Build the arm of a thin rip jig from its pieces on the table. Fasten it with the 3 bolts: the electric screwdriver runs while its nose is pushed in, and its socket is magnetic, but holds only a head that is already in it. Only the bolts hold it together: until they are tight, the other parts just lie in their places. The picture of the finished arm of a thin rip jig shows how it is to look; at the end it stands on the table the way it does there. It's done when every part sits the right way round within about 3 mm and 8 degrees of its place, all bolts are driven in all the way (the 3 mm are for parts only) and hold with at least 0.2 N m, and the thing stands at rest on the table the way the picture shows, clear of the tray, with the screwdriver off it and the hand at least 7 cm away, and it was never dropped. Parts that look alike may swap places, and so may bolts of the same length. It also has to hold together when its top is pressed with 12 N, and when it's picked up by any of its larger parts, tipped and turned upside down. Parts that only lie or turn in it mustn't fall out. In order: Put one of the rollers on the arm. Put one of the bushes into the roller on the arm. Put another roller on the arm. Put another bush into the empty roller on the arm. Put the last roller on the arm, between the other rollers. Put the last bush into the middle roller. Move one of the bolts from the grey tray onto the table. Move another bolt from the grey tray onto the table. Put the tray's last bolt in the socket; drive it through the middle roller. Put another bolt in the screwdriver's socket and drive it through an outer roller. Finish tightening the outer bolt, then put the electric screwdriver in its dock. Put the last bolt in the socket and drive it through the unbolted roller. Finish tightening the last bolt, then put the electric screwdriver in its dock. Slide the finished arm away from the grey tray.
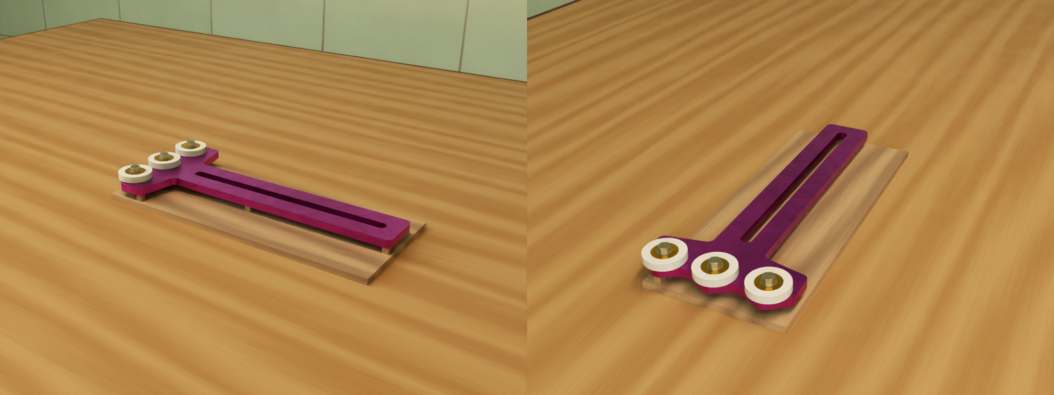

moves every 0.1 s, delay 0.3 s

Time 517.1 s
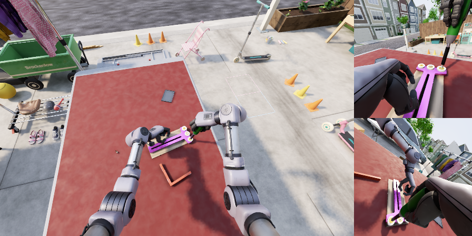C558 R525671339481598508403480514024t515525625i522565626m505564625r488543555l472540551e550636256 L483706343550586490459513410005t515468608i522439610m505456574r489460566l473462560e449640252 E500558

Ri500487496m499488495
Ri500487496m499488495
Ri500487496m499488495
Ri500487496m499488495
Ri500487496m499488495
Ri500487496m499488495
Ri500487496m499488495
Ri500487496m499488495
Ri500487496m499488495
Ri500487496m499488495
Ri500487496m499488495
Ri500487496m499488495
Ri500487496m499488495
Ri500487496m499488495
Ri500487496m499488495
Ri500487496m499488495
Ri500487496m499488495
Ri500487496m499488495
Ri500487496m499488495
Ri500487496m499488495
Ri500487496m499488495
Ri500487496m499488495
Ri500487496m499488495
Ri500487496m499488495
Ri500487496m499488495
Ri500487496m499488495
R500499501i500487496m499488495
R499500501i500487496m499488495
R499501501i500487496m499488495
R500501501i500487496m499488495
R500501501i500487496m499488495
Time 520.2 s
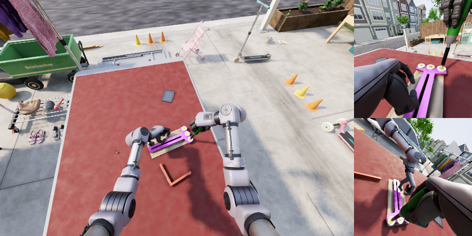C558 R525671339482598508403480514024t515525625i522564626m505564625r488543555l472540551e550636256 L483706343550586490459513410005t515468608i522439610m505456574r489460566l473462560e449640252 E500558

R500501501i500487496m499488495
R499501500i500487496m499488495
R500501500i500487496m499488495
R500501500i500487496m499488495
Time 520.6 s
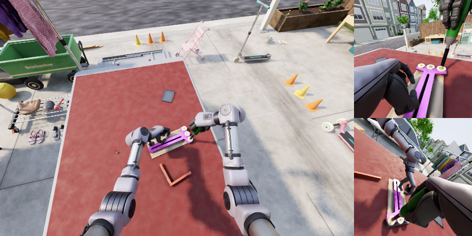C558 R525672339482598508403480514024t515525625i522564626m505564625r488543555l472540551e549636256 L483706343550586490459513410005t515468608i522439610m505456574r489460566l473462560e449640252 E500558

Ri500487496m499488495
R500500500i500487496m499488495
Ri500487496m499488495
Ri500487496m499488495
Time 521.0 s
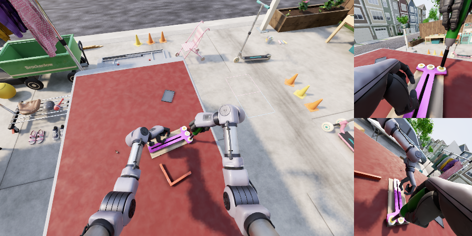C558 R524673339481598508403480514024t515525625i522564626m505564625r488543555l472540551e549636256 L483706343550586490459513410005t515468608i522439610m505456574r489460566l473462560e449640252 E500558

R500499500i500487496m499488495
Ri500487496m499488495
Ri500487496m499488495
Ri500487496m499488495
Ri500487496m499488495
Ri500487496m499488495
Ri500487496m499488495
Ri500487496m499488495
Ri500487496m499488495
Ri500487496m499488495
Ri500487496m499488495
Ri500487496m499488495
Ri500487496
Ri500487496
Ri500487496
Ri500488496
Ri500488496
Ri500487496
Ri500487496
Ri500487496
Rt502527491i500487496
Ri500487496
Ri500487496
Ri500487496
Ri500487496m499488494
Ri500487496
